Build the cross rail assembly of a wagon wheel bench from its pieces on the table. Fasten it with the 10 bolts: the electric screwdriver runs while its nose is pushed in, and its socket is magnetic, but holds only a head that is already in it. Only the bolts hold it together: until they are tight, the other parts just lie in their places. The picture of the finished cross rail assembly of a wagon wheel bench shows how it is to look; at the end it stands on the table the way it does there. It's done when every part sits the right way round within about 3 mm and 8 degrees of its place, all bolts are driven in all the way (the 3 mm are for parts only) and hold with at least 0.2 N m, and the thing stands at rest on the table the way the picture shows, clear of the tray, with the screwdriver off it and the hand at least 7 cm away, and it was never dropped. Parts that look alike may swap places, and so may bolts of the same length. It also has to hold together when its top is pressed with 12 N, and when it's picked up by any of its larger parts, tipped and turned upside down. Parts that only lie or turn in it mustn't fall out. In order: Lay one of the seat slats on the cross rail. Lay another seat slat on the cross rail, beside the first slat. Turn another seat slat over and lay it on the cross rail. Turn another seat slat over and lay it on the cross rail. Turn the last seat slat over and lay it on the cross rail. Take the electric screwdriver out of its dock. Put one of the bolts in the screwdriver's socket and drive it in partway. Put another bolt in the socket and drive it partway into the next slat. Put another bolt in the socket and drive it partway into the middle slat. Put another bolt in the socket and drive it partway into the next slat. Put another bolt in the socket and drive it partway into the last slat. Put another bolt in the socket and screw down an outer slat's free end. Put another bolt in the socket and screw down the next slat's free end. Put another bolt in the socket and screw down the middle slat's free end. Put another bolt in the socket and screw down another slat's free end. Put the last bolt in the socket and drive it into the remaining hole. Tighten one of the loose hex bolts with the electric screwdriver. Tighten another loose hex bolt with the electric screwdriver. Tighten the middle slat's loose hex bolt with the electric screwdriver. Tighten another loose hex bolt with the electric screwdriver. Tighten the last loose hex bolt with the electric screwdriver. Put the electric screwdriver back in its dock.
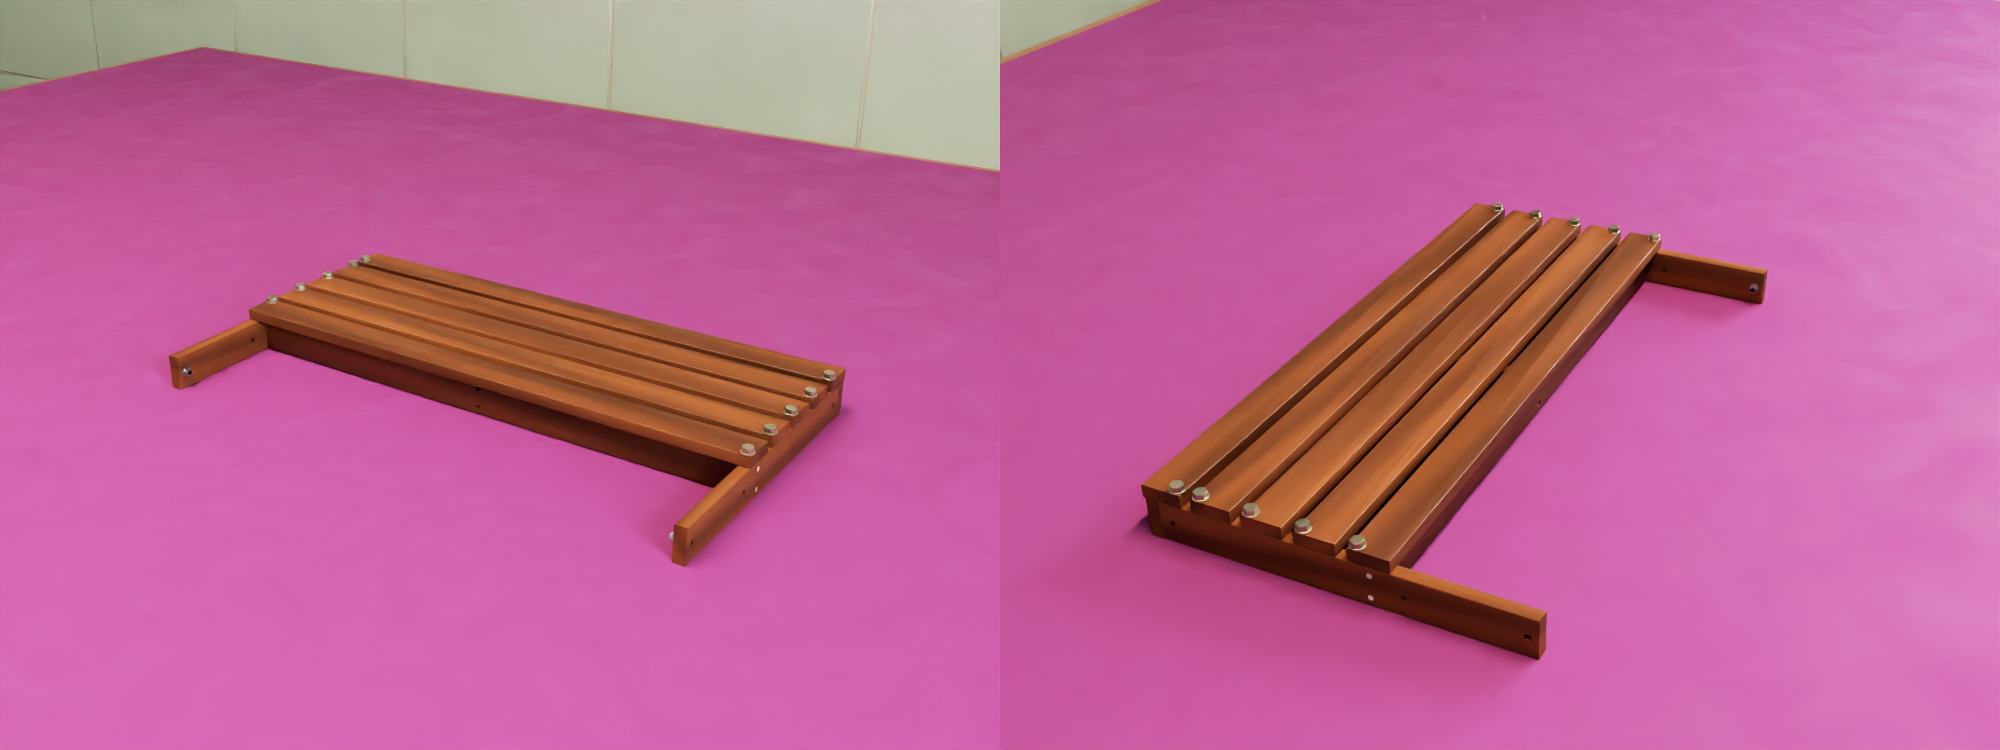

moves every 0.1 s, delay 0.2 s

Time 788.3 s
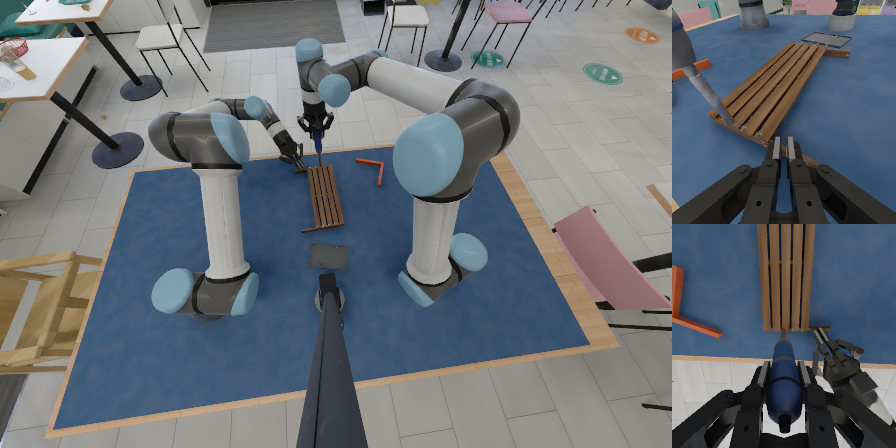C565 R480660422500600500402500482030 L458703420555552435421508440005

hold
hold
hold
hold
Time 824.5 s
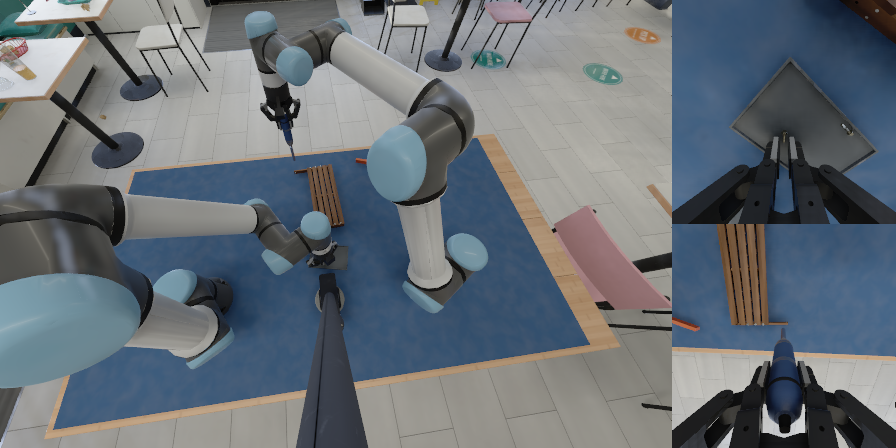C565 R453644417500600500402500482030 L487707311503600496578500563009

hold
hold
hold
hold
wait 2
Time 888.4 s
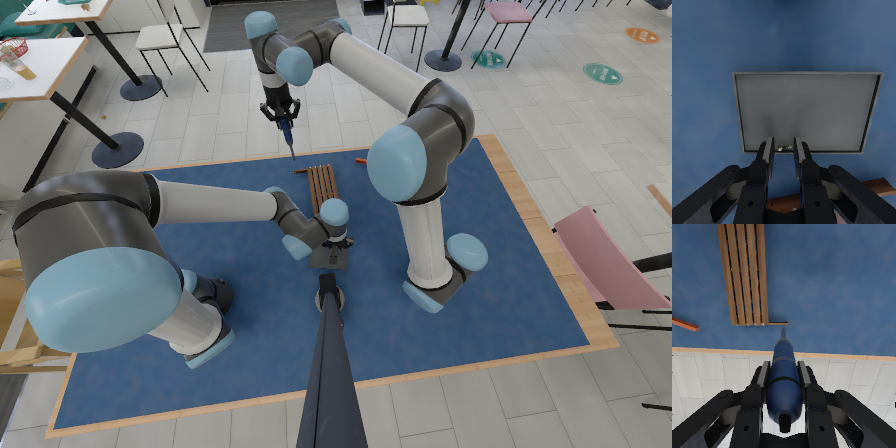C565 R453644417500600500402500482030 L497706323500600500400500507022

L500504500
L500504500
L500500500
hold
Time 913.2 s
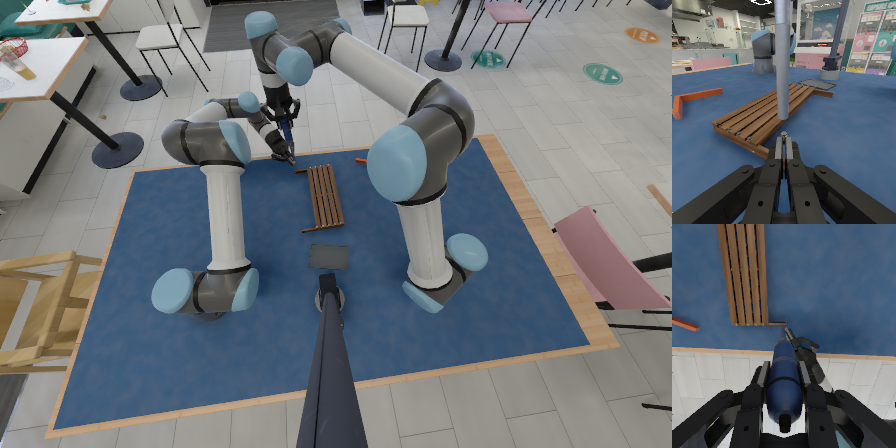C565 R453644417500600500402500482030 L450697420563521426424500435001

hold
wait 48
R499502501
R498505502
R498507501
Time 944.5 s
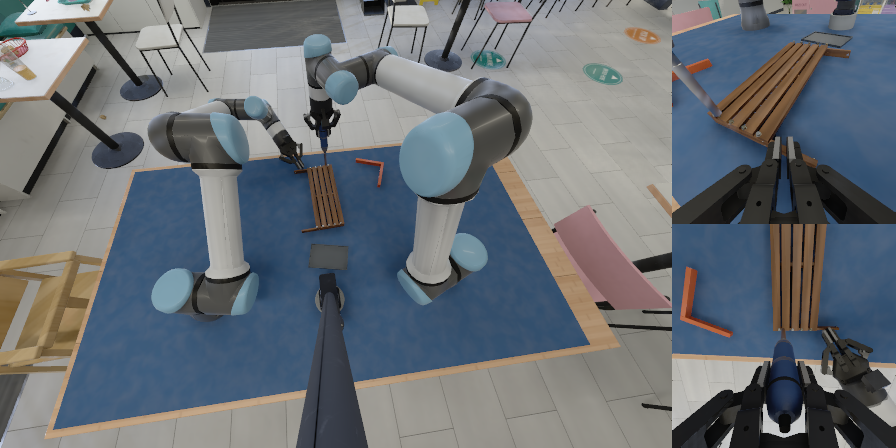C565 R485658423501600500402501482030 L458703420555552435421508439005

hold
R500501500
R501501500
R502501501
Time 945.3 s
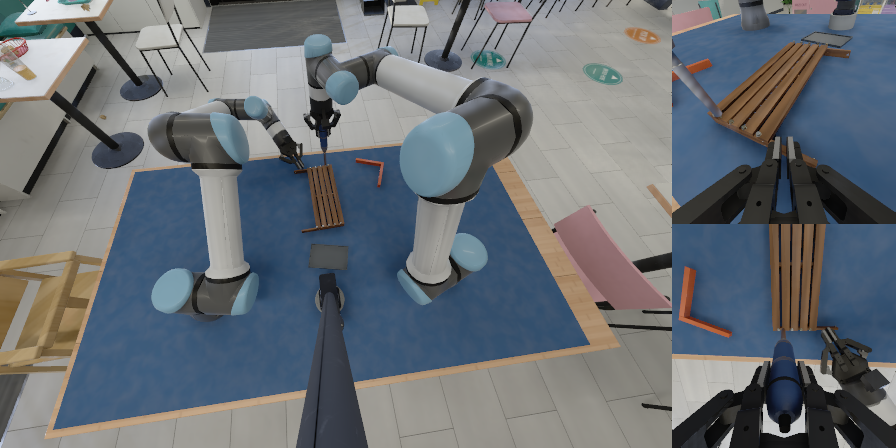C565 R486658423500600500402500482030 L458703420555552435421508439005

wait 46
R501501500
hold
R502501500
hold
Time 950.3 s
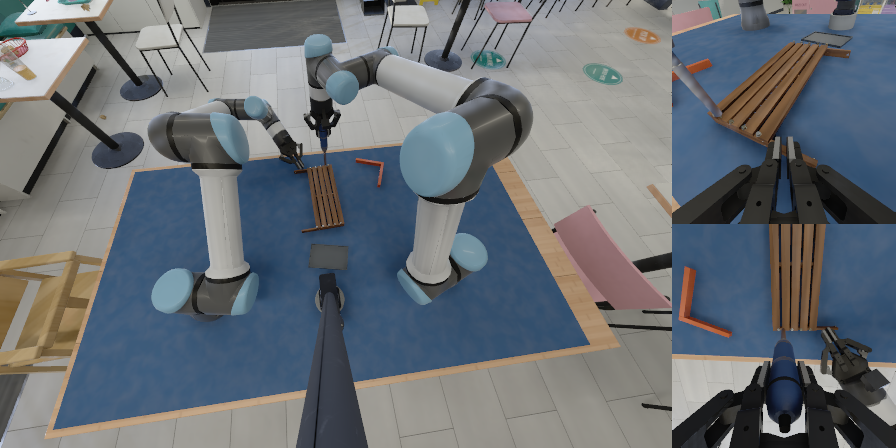C565 R486658423500600500402500482030 L458703420555552435421508439005

hold
R501500500
hold
R500500500
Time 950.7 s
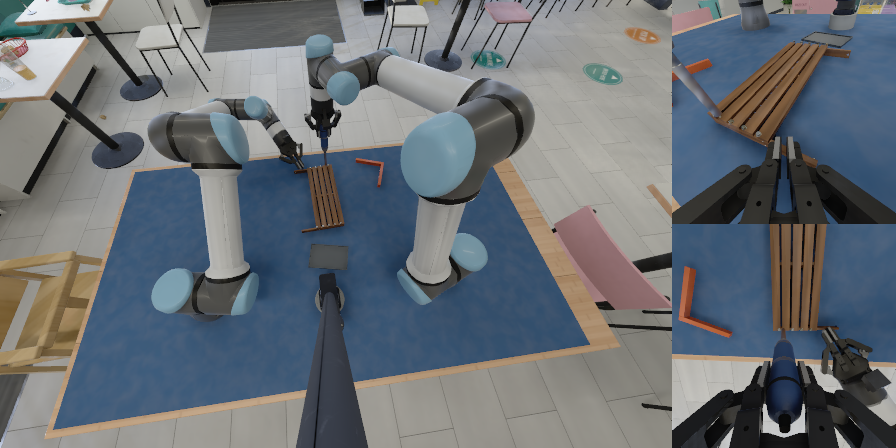C565 R486659423499600500402499482030 L458703420555552435421508439005

R499500500
R498500500
hold
hold
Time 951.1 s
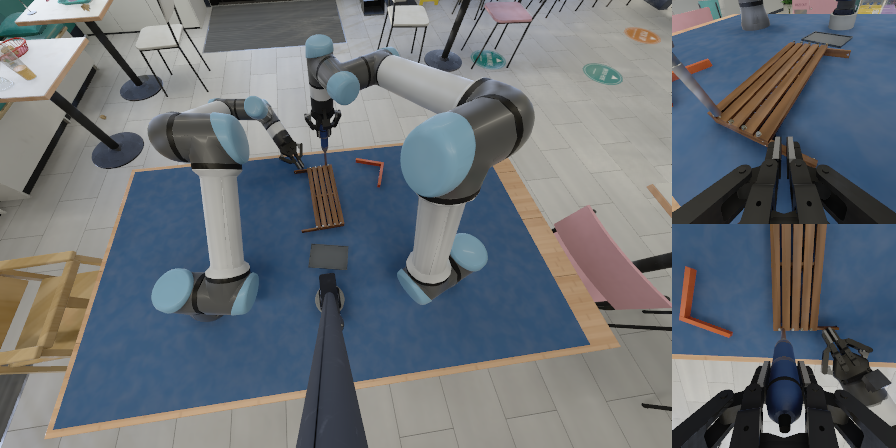C565 R486659423500600500402500482030 L458703420555552435421508439005

hold
hold
hold
hold
hold
R500501500
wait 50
R500502500
R500503500
R500504500
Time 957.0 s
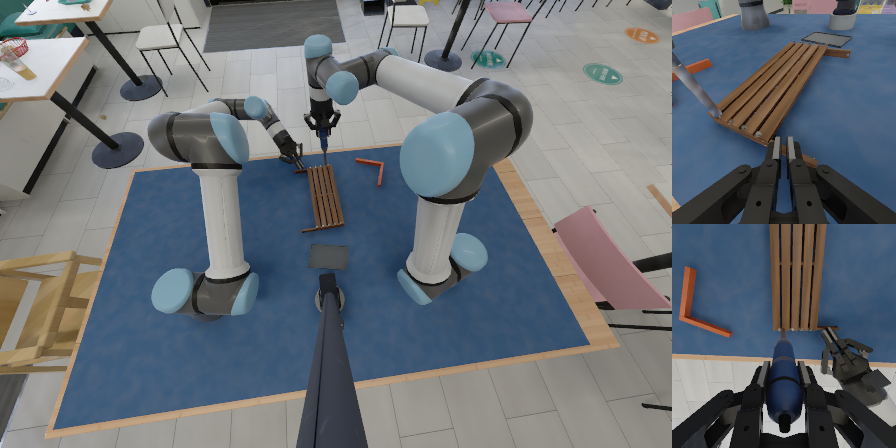C565 R486659423500600500402500482030 L458703420555552435421508439005

R500505500
hold
R500504500
hold
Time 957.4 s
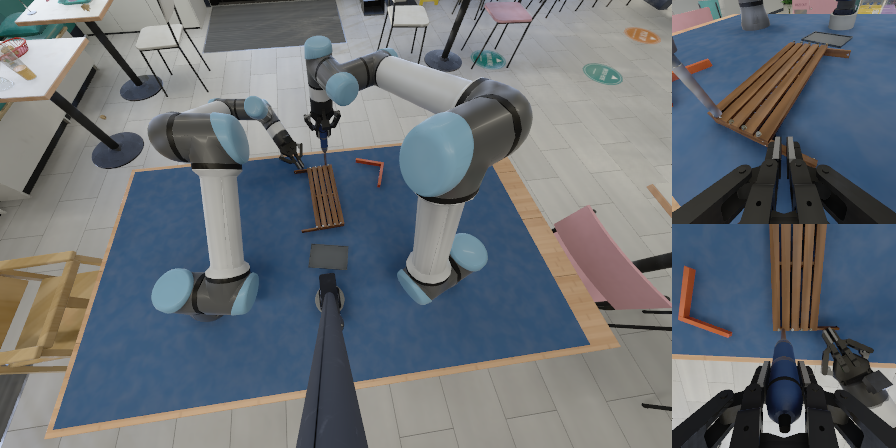C565 R486659423500600500402500482030 L458703420555552435421508439005

hold
hold
hold
hold
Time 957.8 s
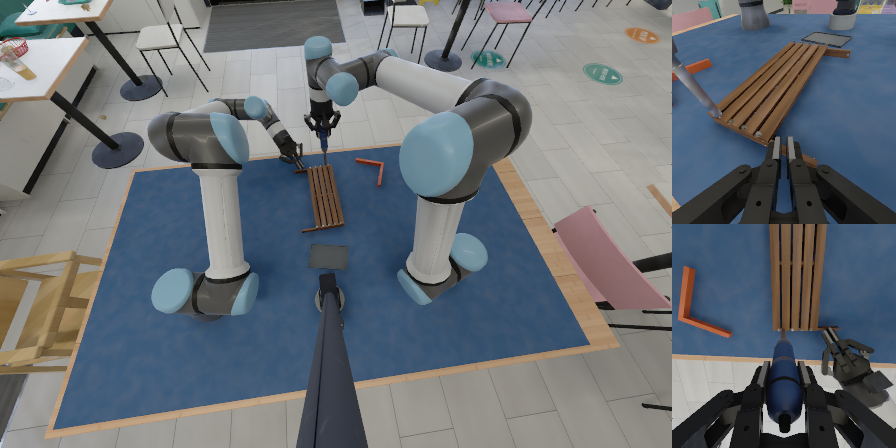C565 R486659423500600500402500482030 L458703420555552435421508439005

hold
hold
hold
hold
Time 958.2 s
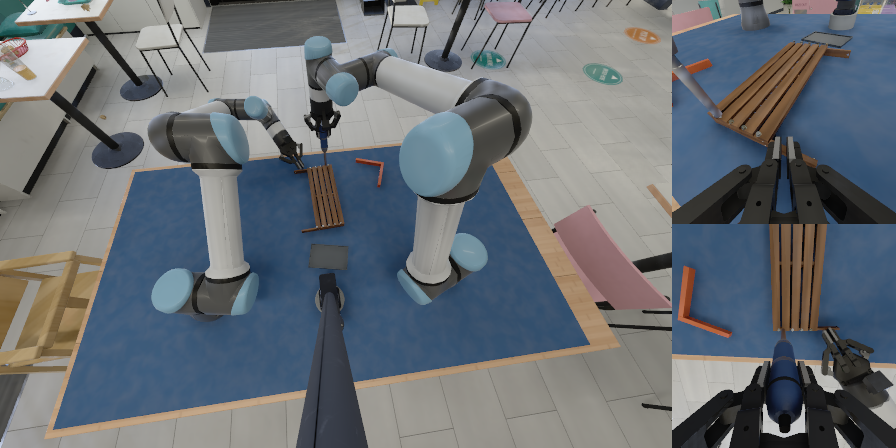C565 R486660423500600500402500482030 L458703420555552435421508439005

hold
hold
hold
hold
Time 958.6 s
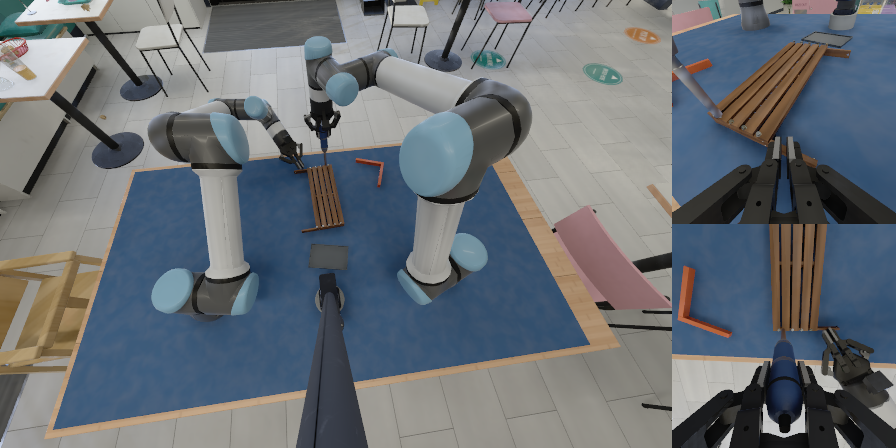C565 R486660423500600500402500482030 L458703420555552435421508439005

hold
hold
hold
hold
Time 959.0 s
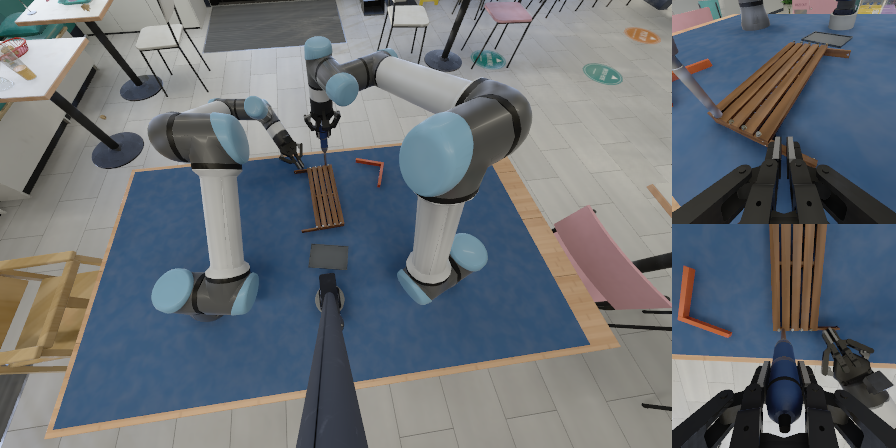C565 R486660423500600500402500482030 L458703420555552435421508439005

hold
R500504500
R500505500
hold
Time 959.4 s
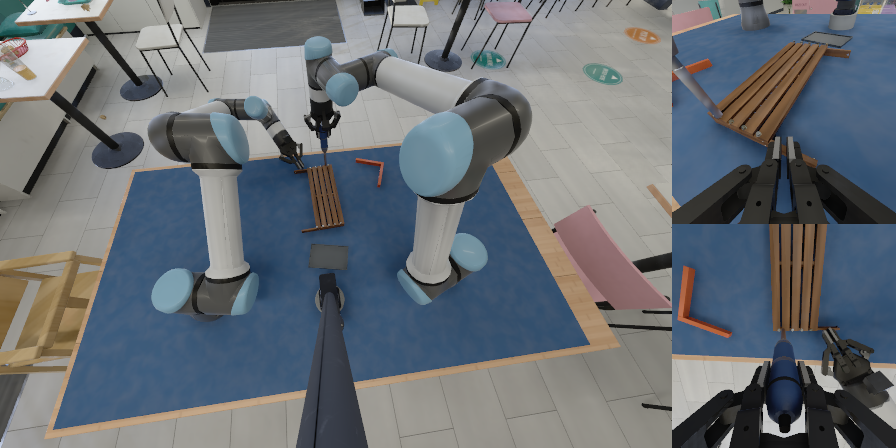C565 R486660423500600500402500482030 L458703420555552435421508439005

L500506500
hold
hold
hold
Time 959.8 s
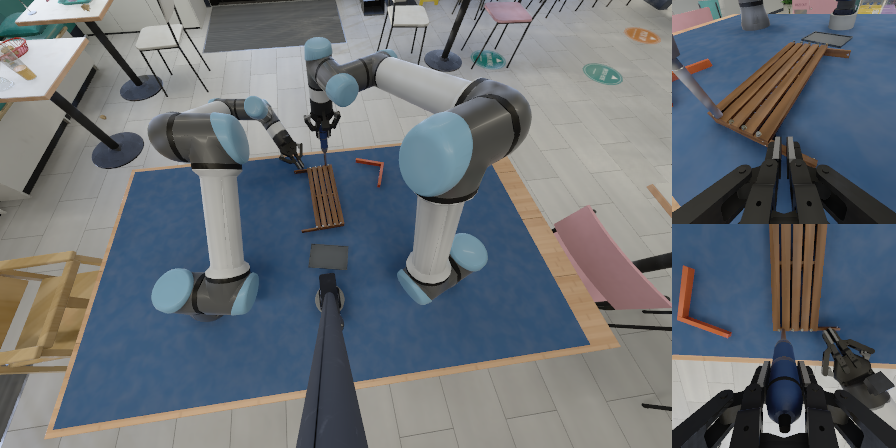C565 R486660423500600500402500482030 L458703420555552435421508439005

R500504500
hold
hold
hold
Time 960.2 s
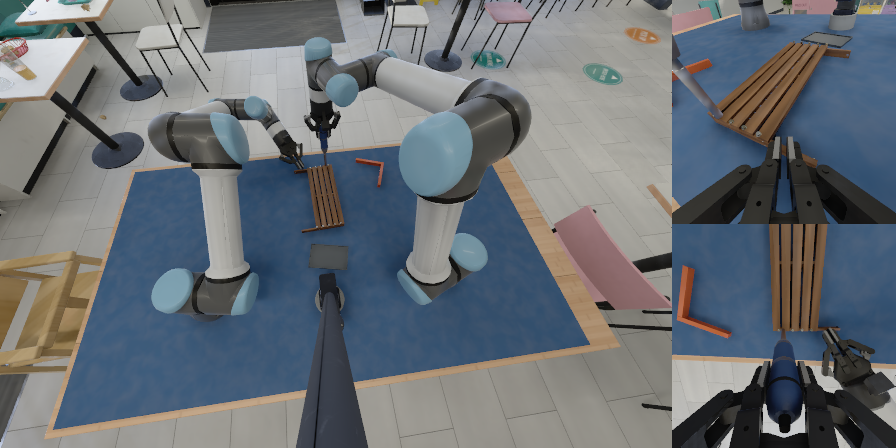C565 R486660423500600500402500482030 L458703420555552435421508439005

hold
hold
hold
hold
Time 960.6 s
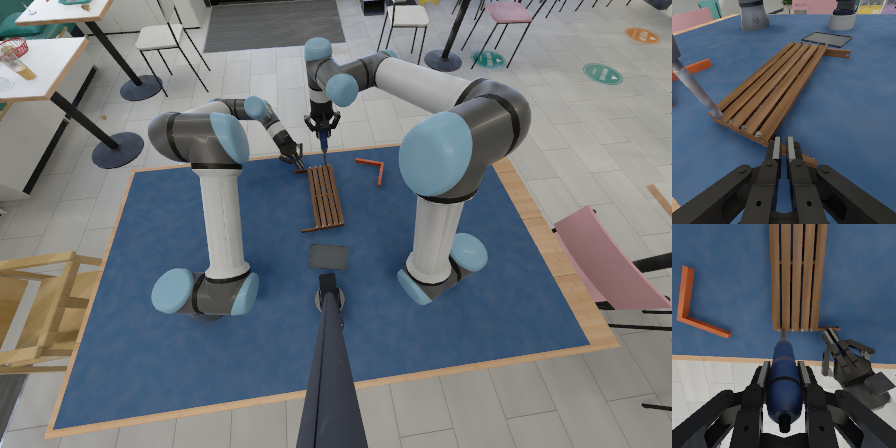C565 R486660423500600500402500482030 L458703420555552435421508439005

hold
R500504500
hold
hold
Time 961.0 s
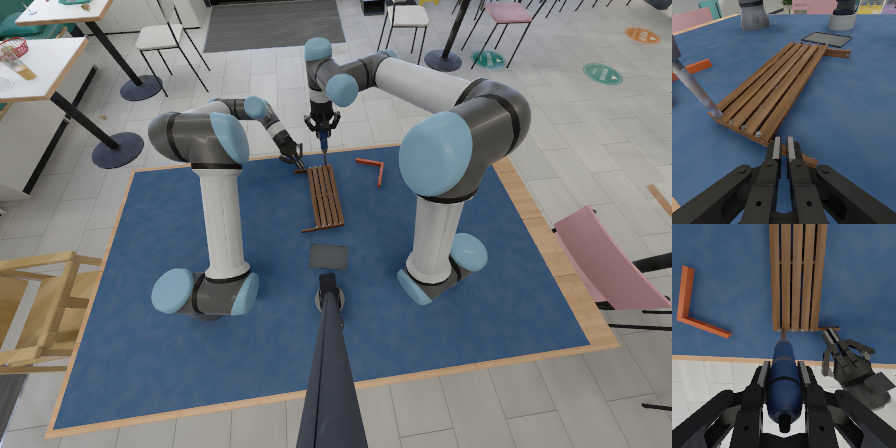C565 R486660423500600500402500482030 L458703420555552435421508439005

hold
hold
hold
hold
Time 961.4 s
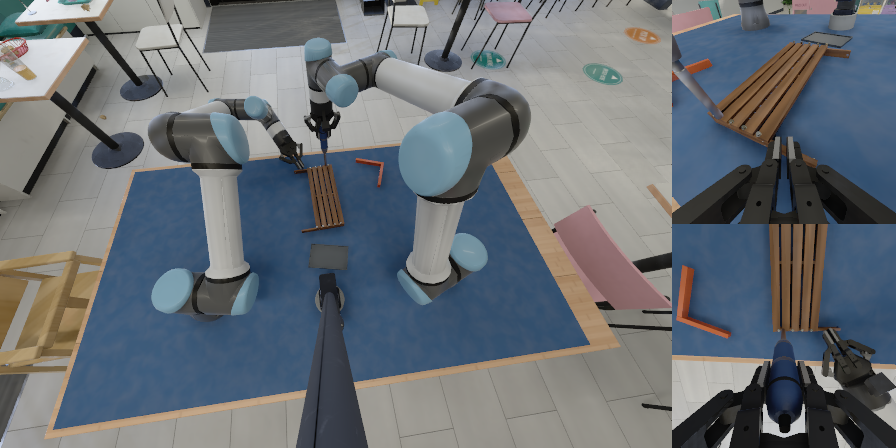C565 R486661423500600500402500482030 L458703420555552435421508439005

hold
hold
hold
hold
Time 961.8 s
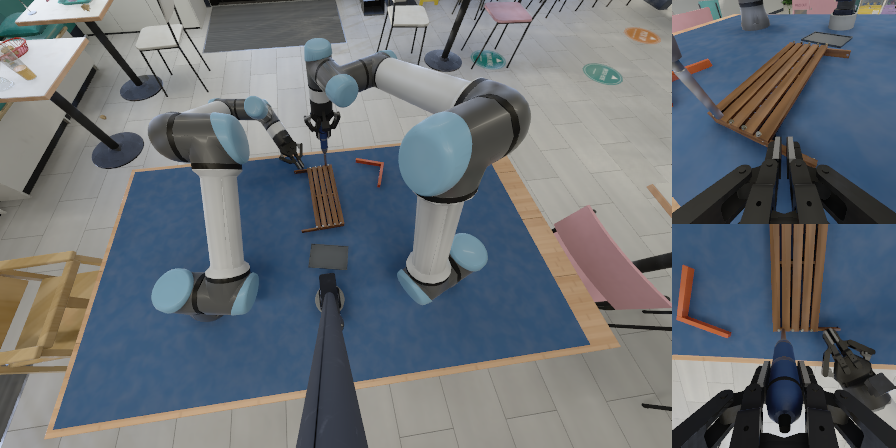C565 R486661423500600500402500481030 L458703420555552435421508439005

hold
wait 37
R500502500
R500496499
R500489498
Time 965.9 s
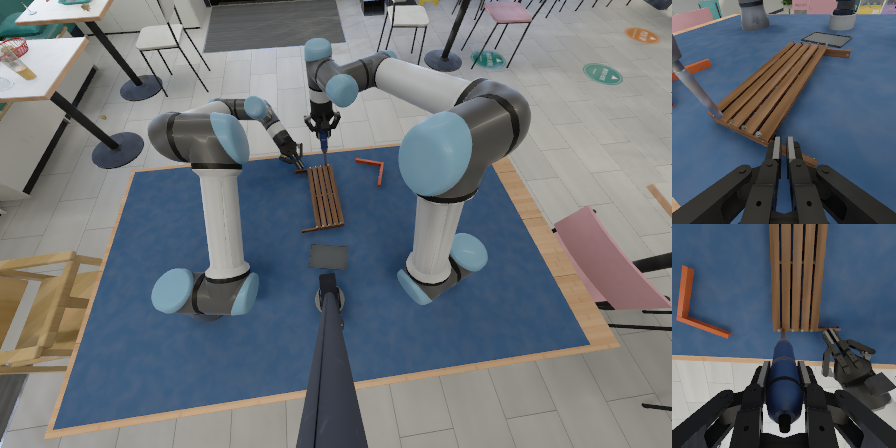C565 R486661423500600500402500482030 L458703420555552435421508439005

R500483495
R499477491
R498480482
R498485472 L499504501
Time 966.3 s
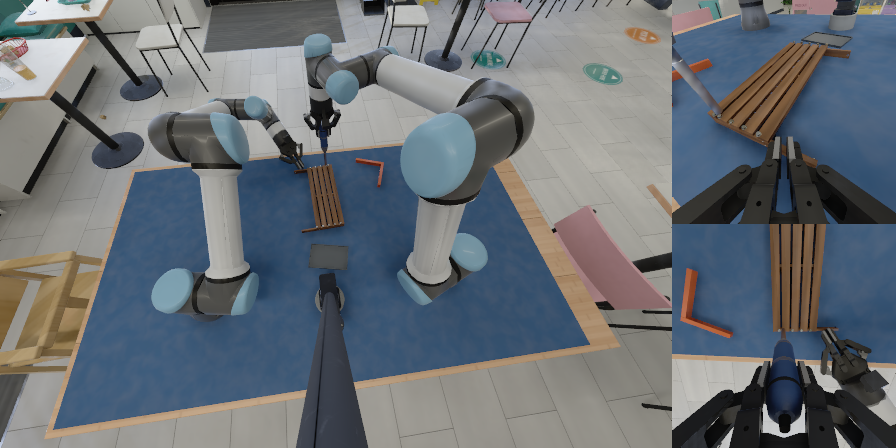C565 R486655421500600500402500482030 L458703420555552435421508439005

R497491460 L497501504
R495495451 L494496506
R495497448 L492489503501501500500
R495498448 L494485494
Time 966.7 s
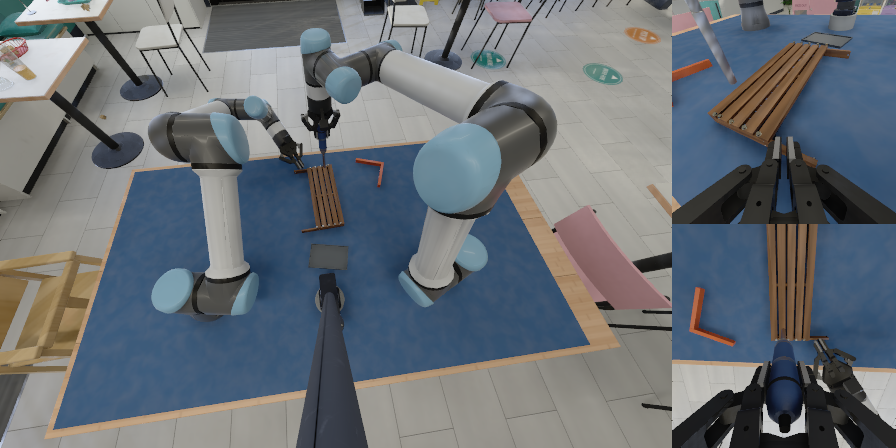C565 R485650407500600500402500482030 L457702421555552435421509440005

R495498448 L499489478500502500500
R495498448 L504494464500503500500
R495498447 L508497454500503500500
R495498448 L509498451501503501500
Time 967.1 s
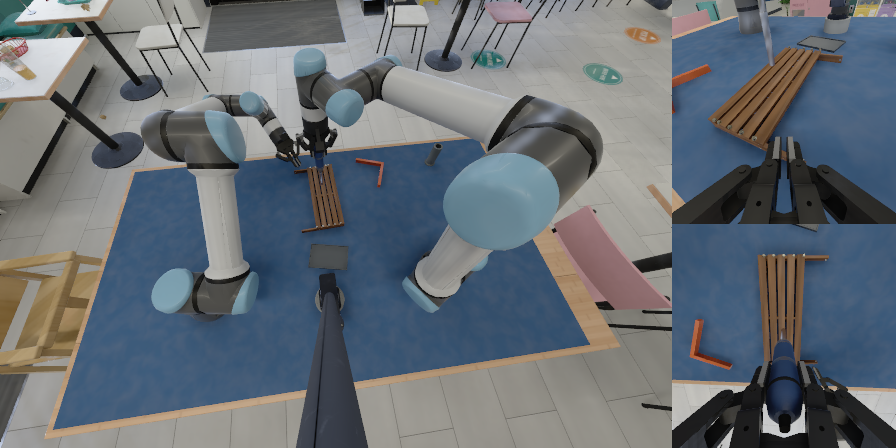C565 R482650384500600500402500482030 L456698415554552434419509442005

R496497447 L510497448501504501500
R497497450 L510497449500504500500
R497499455 L510497449500504500500
R497503461 L511497448500504500500
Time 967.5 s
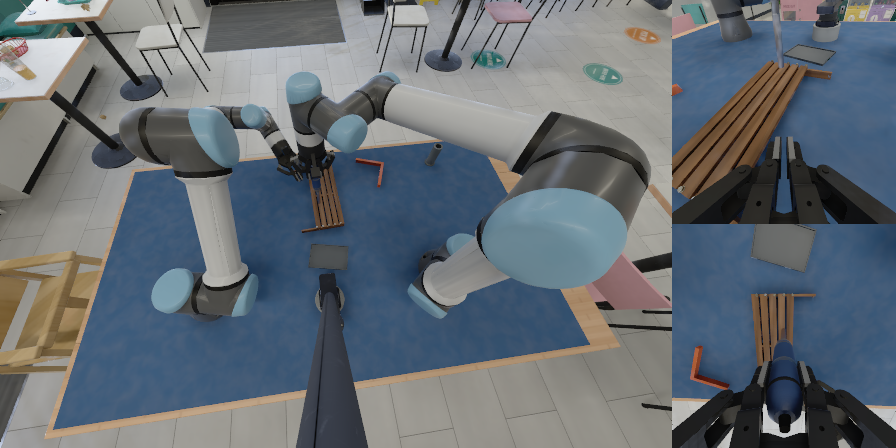C565 R481649361500600501402500482030 L460697393550553432417509446005

R497508472 L511497448500503500500
R498511481 L511498448500503501500
R499511490 L510498451500503501500
R499509497 L509500455500503500500
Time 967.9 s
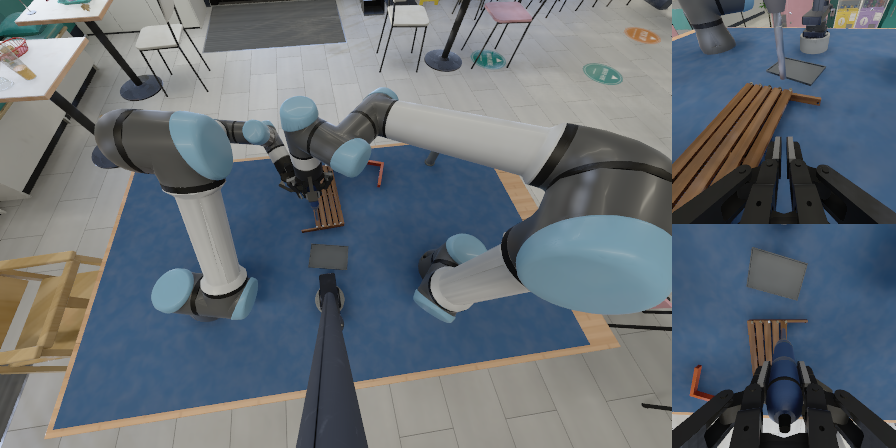C565 R479652346500600500402500482030 L465696370547552429414509450005

R500505500 L508502463500503500500
L508505471500502500500
L508509477
L506511482
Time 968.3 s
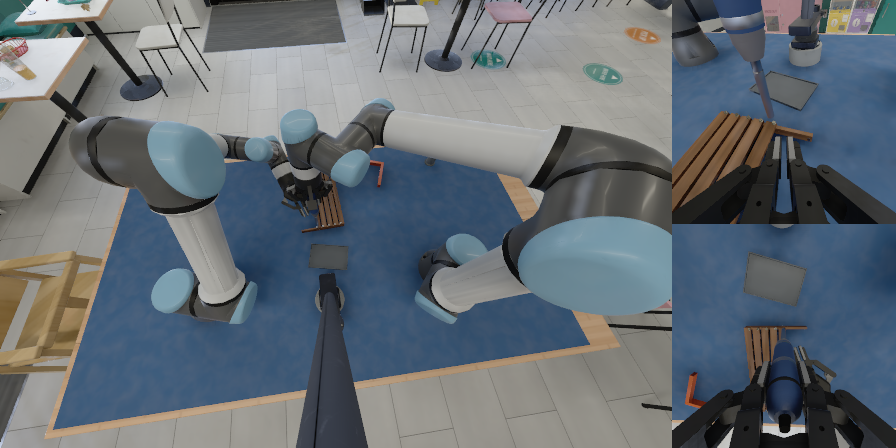C565 R479655344500600500402500482030 L468696352543553427412509454005

L504510488
L503508494
L502507498
L500506500
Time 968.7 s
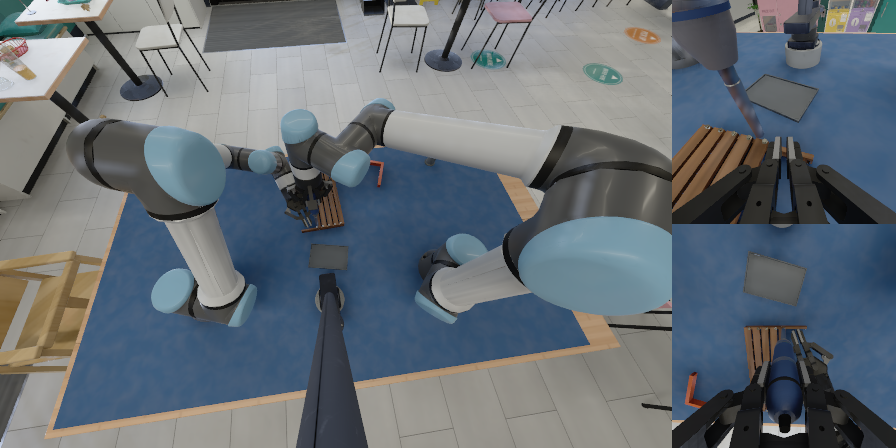C565 R479655344500600500402500482030 L471700345543553427412509454005

L500505500
L500504500
hold
hold
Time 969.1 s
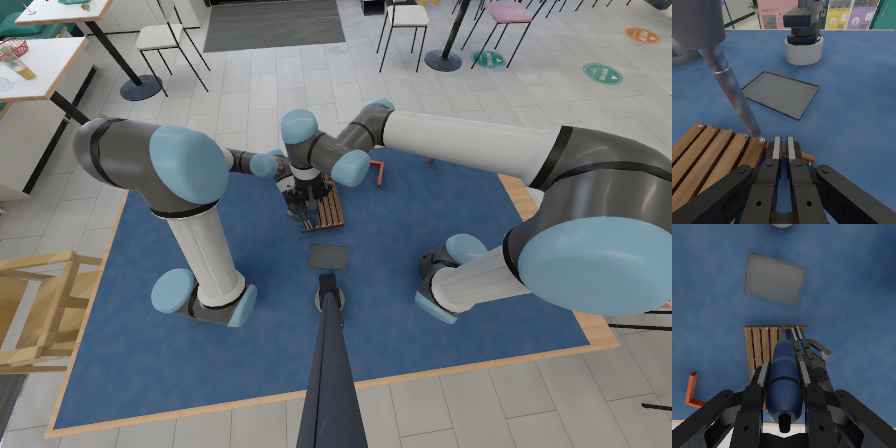C565 R479655344500600500402500482030 L471703345543552427412509454005

hold
L500503500
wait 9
L500503500501501500500
hold
hold
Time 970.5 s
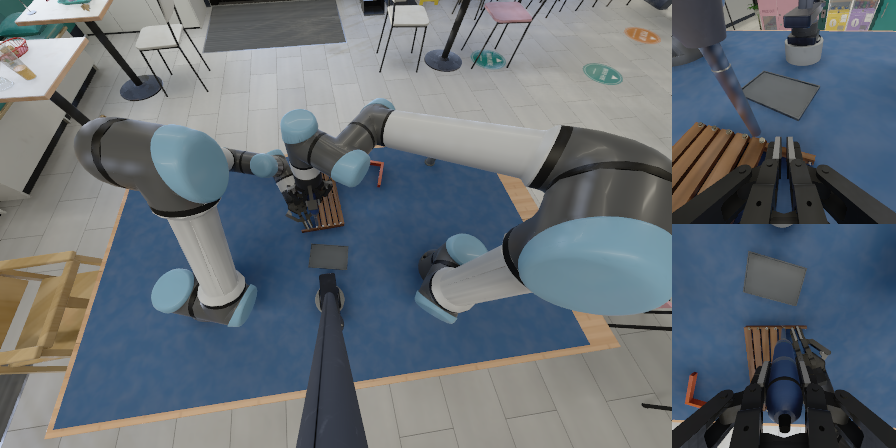C565 R479655344500600500402500482030 L471703345543552426411508454005

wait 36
R500500500
R499503500
R498505500
R498505500
R499504500
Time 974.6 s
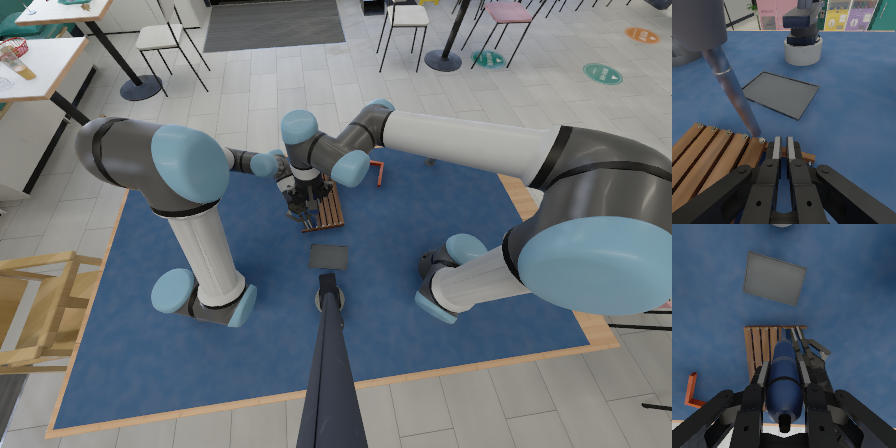C565 R479656344500600500402500482030 L471703345543552426411508454005

hold
R500501500
hold
hold
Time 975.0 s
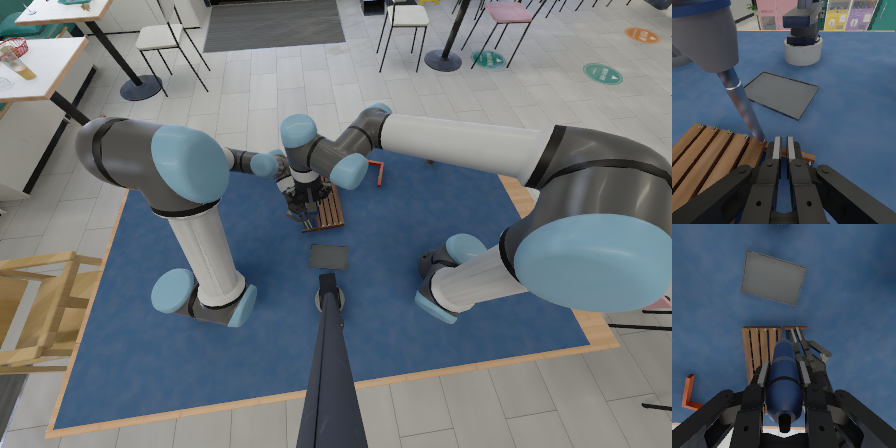C565 R479658344500600500402500482030 L471703345543552426411508454005

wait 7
R500501500
R500502500
R500503500
R500503500
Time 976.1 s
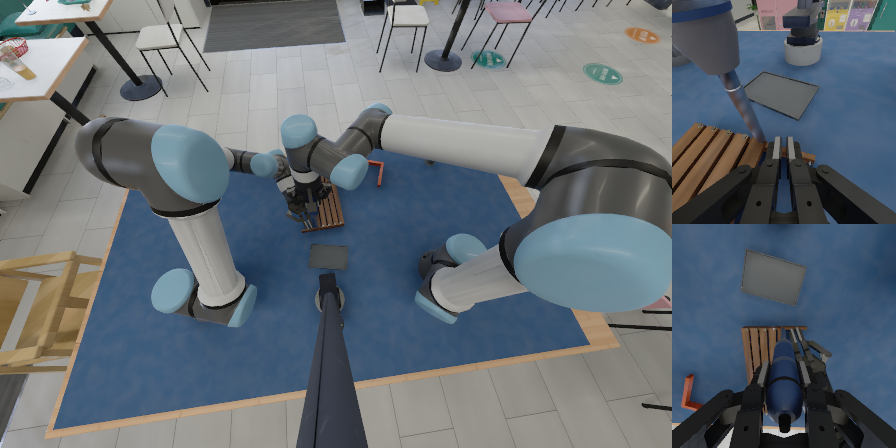C565 R479658344500600500402500482030 L471703345543552426411508454005

R500505500
R501506499
hold
R500505500
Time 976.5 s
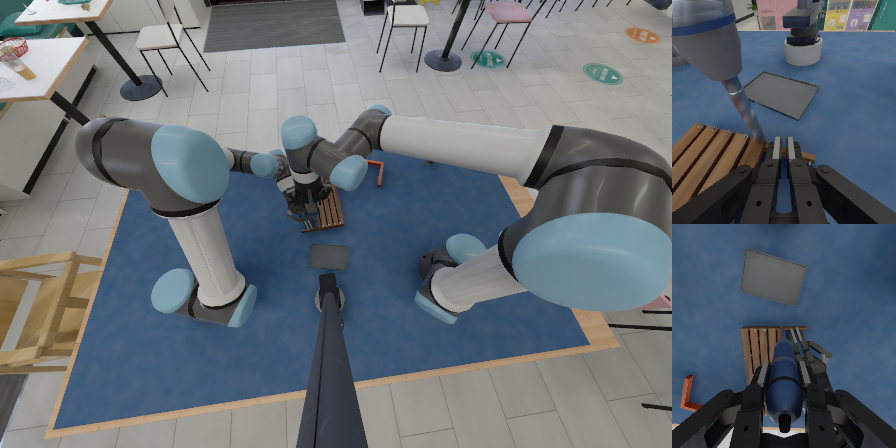C565 R478659344500600500402500482030 L471703345543552426411508454005

R500504500
hold
hold
hold
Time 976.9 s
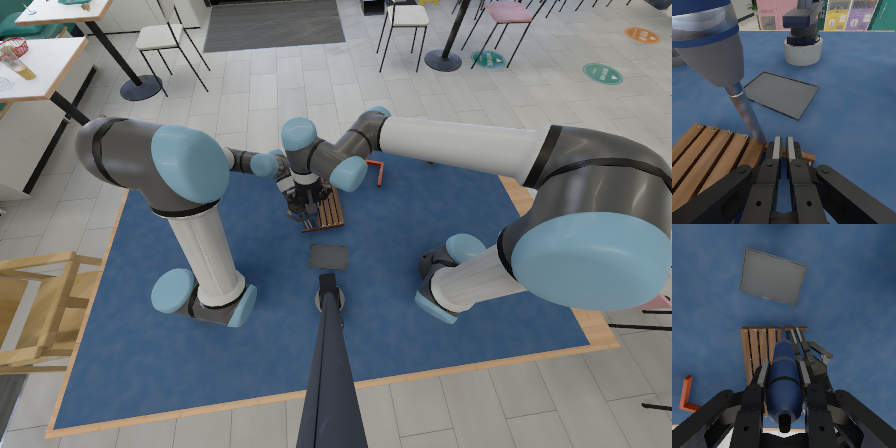C565 R479660344500600500402500482030 L471703345543552426411508454005

hold
R500504500
hold
hold
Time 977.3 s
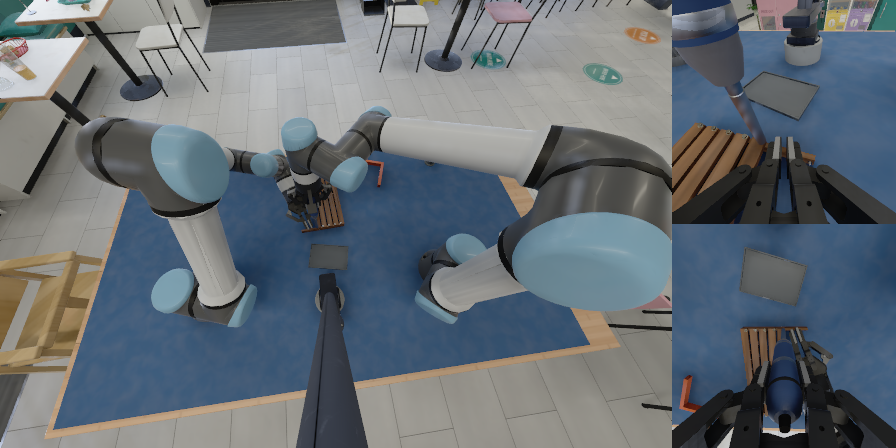C565 R479660344500600500402500482030 L471703345543552426411508454005

hold
hold
hold
hold
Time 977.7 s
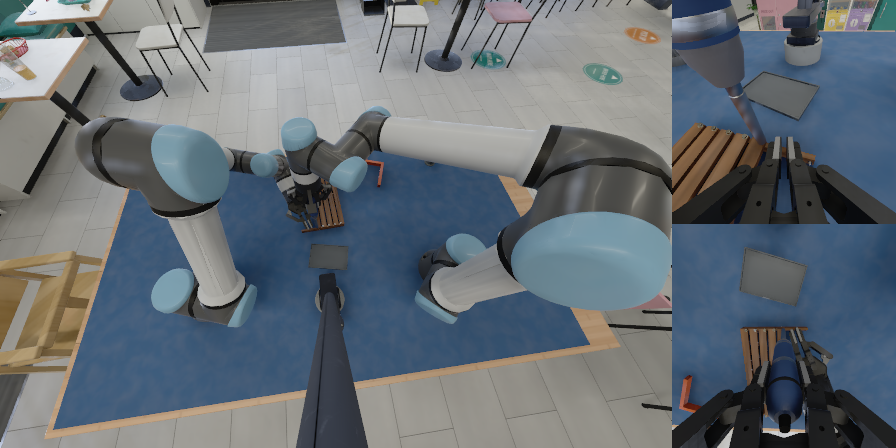C565 R478660344500600500402500482030 L471703345543552426411508454005

R500504500
hold
hold
hold
